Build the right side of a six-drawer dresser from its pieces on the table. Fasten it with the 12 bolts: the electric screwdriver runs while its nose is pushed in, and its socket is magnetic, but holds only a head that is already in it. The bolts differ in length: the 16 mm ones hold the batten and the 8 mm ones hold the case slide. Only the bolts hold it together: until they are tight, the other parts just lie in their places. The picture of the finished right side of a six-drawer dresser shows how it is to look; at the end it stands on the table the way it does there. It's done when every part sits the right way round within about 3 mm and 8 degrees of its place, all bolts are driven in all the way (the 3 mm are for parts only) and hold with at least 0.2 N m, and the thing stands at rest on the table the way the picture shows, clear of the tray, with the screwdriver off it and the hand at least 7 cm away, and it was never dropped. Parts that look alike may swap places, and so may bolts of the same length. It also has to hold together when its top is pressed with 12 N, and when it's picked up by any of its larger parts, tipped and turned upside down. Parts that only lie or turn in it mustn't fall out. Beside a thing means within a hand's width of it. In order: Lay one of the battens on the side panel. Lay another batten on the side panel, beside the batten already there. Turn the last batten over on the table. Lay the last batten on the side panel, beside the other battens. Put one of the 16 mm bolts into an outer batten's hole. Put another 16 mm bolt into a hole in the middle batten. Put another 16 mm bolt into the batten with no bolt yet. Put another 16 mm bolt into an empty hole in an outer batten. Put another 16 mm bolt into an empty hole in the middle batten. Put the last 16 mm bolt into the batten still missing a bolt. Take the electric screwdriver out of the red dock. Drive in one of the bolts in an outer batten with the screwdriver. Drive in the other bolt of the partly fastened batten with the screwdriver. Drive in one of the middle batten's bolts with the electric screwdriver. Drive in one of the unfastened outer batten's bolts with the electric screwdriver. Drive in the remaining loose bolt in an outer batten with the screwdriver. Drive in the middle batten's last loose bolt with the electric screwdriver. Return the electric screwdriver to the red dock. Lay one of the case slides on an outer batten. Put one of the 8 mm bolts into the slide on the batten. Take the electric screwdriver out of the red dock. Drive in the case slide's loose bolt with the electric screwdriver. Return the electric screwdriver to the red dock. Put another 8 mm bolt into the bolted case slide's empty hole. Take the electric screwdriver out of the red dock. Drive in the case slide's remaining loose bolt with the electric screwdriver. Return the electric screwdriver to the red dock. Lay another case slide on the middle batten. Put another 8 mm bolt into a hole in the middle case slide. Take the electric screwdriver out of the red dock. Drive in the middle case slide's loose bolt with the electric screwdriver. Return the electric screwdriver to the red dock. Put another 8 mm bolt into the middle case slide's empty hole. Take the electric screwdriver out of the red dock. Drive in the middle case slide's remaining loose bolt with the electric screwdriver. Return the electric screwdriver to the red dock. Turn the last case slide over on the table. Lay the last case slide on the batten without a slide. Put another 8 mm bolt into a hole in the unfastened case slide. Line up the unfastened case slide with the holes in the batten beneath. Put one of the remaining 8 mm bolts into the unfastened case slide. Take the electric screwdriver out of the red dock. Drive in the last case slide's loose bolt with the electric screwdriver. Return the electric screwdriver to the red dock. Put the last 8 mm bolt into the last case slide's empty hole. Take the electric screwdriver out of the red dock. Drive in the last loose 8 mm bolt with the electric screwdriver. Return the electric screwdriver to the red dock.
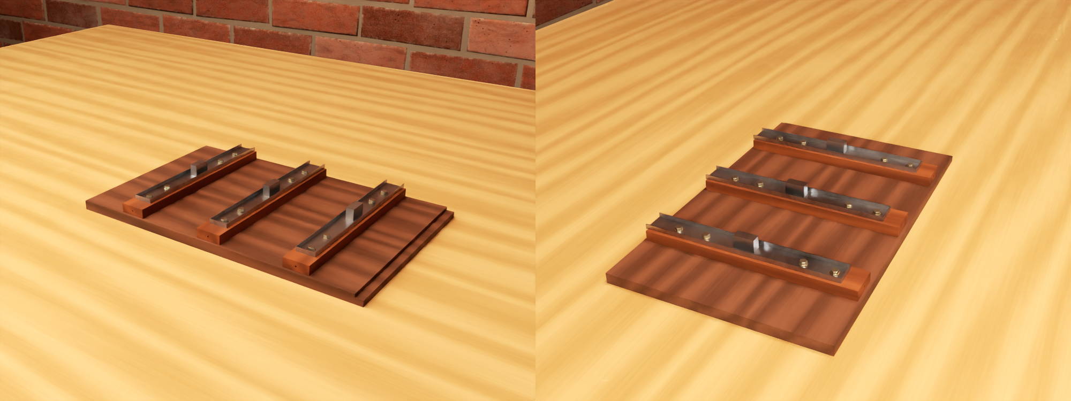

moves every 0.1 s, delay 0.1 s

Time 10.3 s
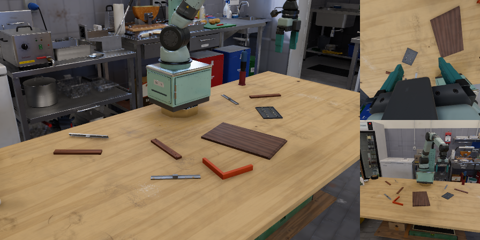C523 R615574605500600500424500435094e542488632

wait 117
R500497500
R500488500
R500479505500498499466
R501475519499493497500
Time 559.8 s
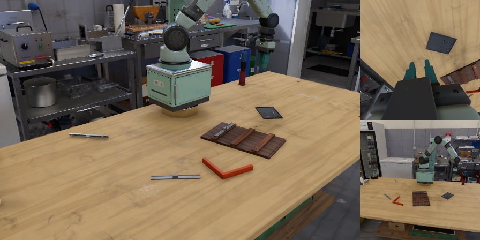C523 R609612671492600496544500410026e557497655

R496529455499512501500
R497534458499511502500
R499539459499510502500
R500543465500509501500
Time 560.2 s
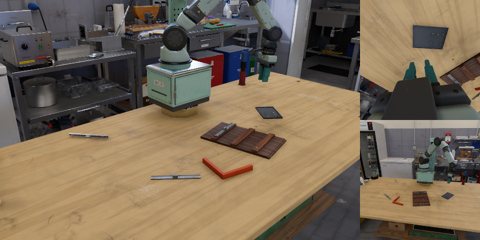C523 R608627652489599497528500404026e565504648

R500546472500508500500
R500544481499505500500
R501539489499503500500
R501532495500502500500
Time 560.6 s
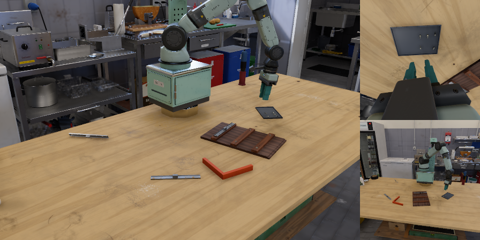C523 R608646643488599497520500402026e575516643

R500525497
R501517498
R500513499
R500510500
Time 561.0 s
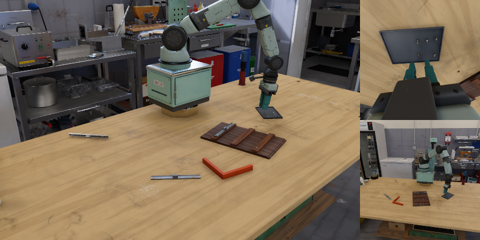C523 R608654642488599498519500402026e578523642

R500509501
R500507501
R500503500
hold
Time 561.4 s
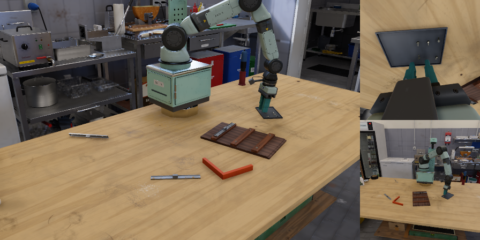C523 R608657642488599498519500402026e580525643

hold
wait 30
R500500500500501500485
hold
R500500500500500500500
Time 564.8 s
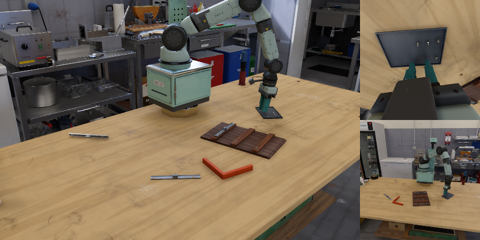C523 R608657642488599498518500402021e580525643

hold
hold
hold
R500502500
R500505500
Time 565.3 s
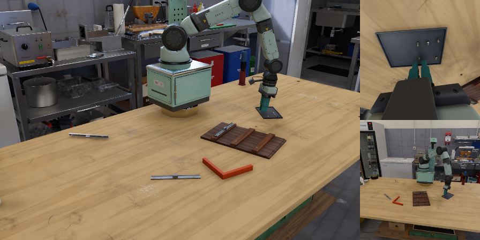C523 R608657642488599498519500402011e580525643

R500508500
R500508500
R500506500
hold
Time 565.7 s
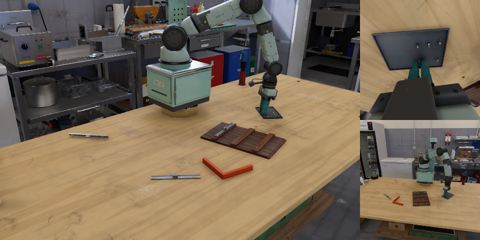C523 R608660642488599498519500402011e581527643

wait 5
R499500500
hold
hold
hold
hold
R500500500500500500496
hold
hold
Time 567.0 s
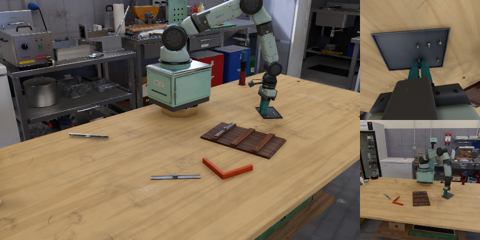C523 R608660643488599498519500402007e581528643

R500500500500500500497
hold
hold
R500500500500500500504
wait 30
R500492498
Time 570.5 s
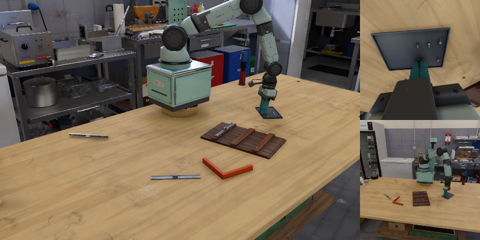C523 R608660642488599498518500402005e581528643

R499482496501502501500
R495476487504509502500
R489477477508517503500e484482463
R485482472511522504500
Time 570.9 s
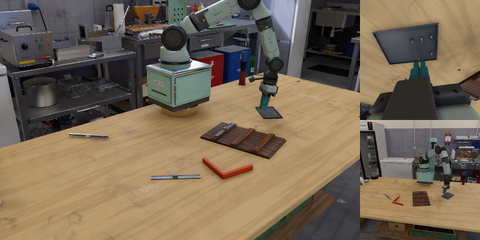C523 R605651637486599505505506400005e576521634

R484488471512524504500
R484493471513525505500
R482497470513525505500
R480499470513525505500
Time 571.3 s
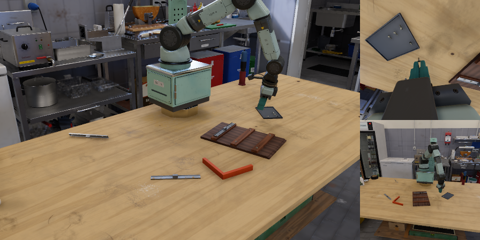C523 R598648624486595529468523408005e568520612

R478499471513525506500
R478498471514525506500
R478497473514524506500
R478498473514524506500
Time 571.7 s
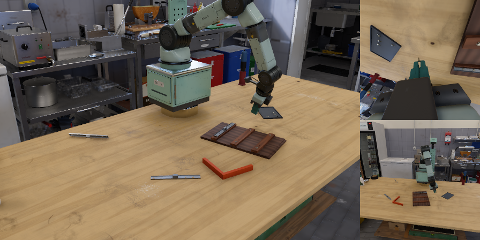C523 R588647611493585552434535433005e556524592

R479500475514523507500
R478499476515523507500
R475497476516523507500
R475496476516523507500
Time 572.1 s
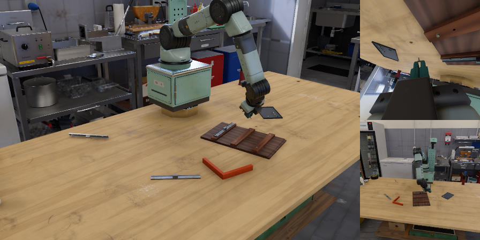C523 R578646601506571570413538469005e543531578

R476496475517522507500
R475496476518522507500
R475497479519521506500
R473497479519521506500
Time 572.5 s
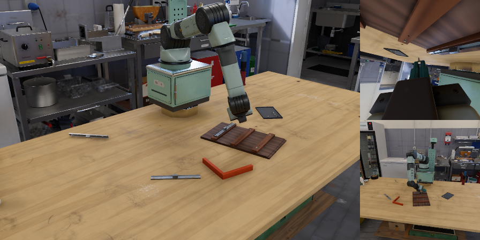C523 R567644590525553581405531509005e529539567

R471496478520520506500
R471496480520518505500
R471497482521518505500
R474500484520516504500
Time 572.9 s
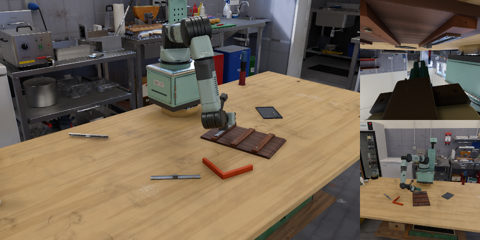C523 R555643582546530583411515544005e514550560

R477505485517513503500
R483510490512509502500
R489514495508505501500
R494513498504502500500
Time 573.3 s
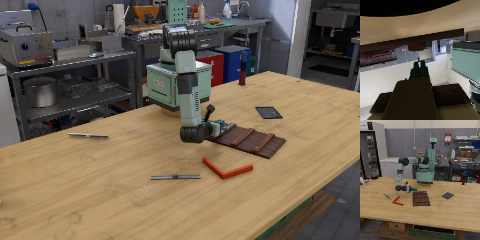C523 R547646577557516580418502558005e505561558

R497511500
R499507500
hold
hold
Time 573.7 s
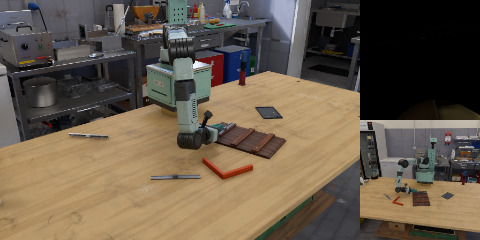C523 R546650577558515580419501558005e504565558

hold
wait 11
R501502500
R501503500499500501500
R501501501
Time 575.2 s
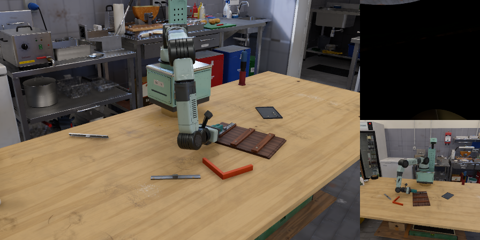C523 R547650577558515580419501558005e505565558

hold
R500500500
R500501499
R500501500
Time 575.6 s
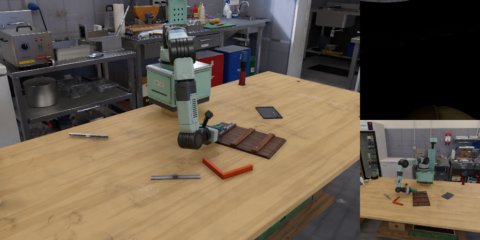C523 R547650577558516580419501558005e505565558

hold
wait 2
R500501500
hold
hold
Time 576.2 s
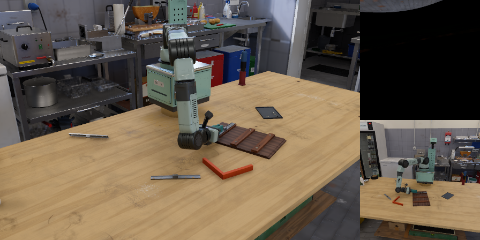C523 R547651577558516580419501558005e505565558

hold
hold
hold
R500501500
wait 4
R500501500
hold
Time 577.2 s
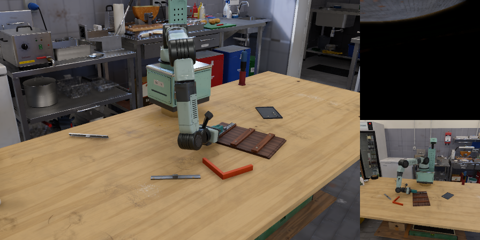C523 R547651577558516580419501558005e505565558

hold
hold
hold
R500501500
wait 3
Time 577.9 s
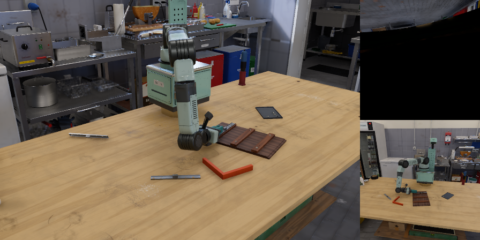C523 R547652577558516580419501558005e505566558

hold
R500501500
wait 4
R500501500
hold
hold
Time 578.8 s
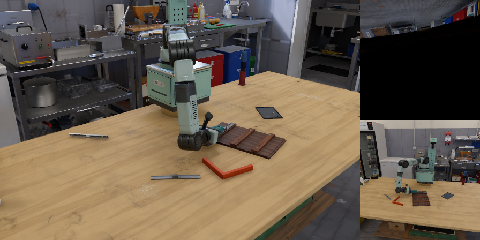C523 R547652577558516580419501558005e505567558

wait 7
Re487501499
hold
R500501499
hold
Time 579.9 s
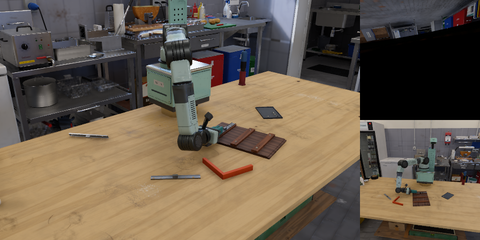C523 R547652577558516580419501558005e502567558

R500501500
hold
hold
hold
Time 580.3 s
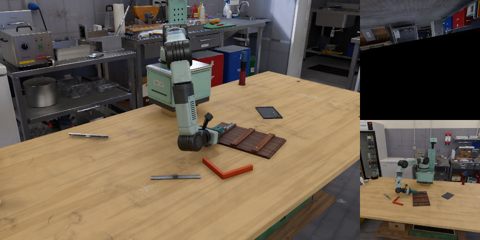C523 R547653577558516580419501558005e502567558

hold
hold
hold
R500501500
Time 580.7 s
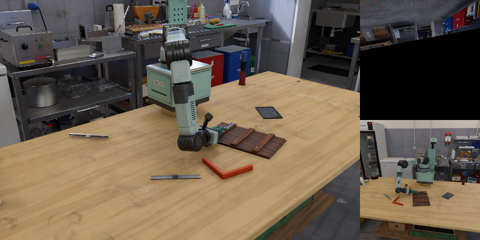C523 R547653577558516580419501558005e502567558

hold
hold
hold
hold
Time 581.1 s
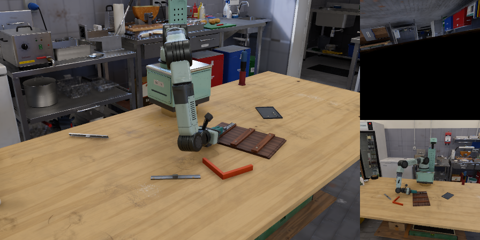C523 R547653577558516580419501558005e502568558

hold
hold
hold
hold
